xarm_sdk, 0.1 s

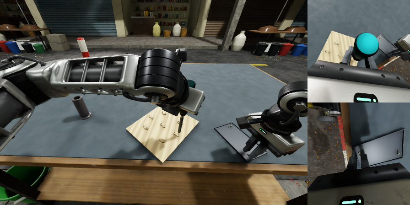R 344 -297 28, -1 0 -100, 97 25 -1, 12. L 414 -80 158, 58 -41 -71, -57 -82 0, 35. Base. Camera 127 4 380, 79 4 -61, 5 -100 0
right.set_servo_cartesian([343.6, -297.0, 28.0, -179.6, 0.1, 104.4])
right.set_gripper_position(92)
left.set_servo_cartesian([413.6, -79.7, 157.7, 179.8, -45.1, -34.9])
left.set_gripper_position(267)
base.move(0.0, 0.0, 0.0)

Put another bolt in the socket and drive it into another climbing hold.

right.set_servo_cartesian([343.6, -296.0, 23.0, -179.6, 0.0, 104.4])
left.set_servo_cartesian([413.3, -79.6, 158.5, 179.8, -45.1, -34.9])
left.set_gripper_position(0)
base.move(-0.1, 0.0, 0.0)
